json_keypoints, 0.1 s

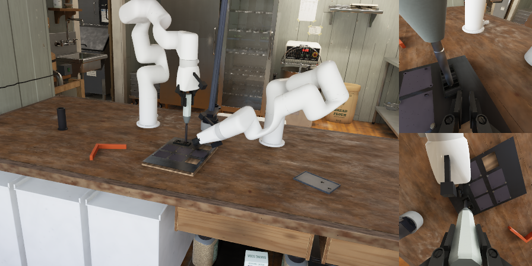R 288 -45 226, -1 1 -100, 86 -52 -1, 34. L 283 12 42, -38 -75 -54, -89 45 0, 12. Camera 1652 373 604, -91 -24 -35, -27 96 5
{"right": {"points": [288.6, -45.8, 346.3, 264.9, -30.8, 226.6, 310.7, -58.5, 226.0]}, "left": {"points": [328.6, 102.5, 106.9, 268.6, 19.7, 42.1, 297.1, 5.3, 42.0]}}

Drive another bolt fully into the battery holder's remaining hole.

{"right": {"points": [288.6, -45.9, 346.6, 279.2, -39.5, 226.7, 296.3, -49.8, 226.4]}, "left": {"points": [328.5, 102.5, 105.9, 268.6, 19.7, 41.1, 297.1, 5.3, 41.0]}}
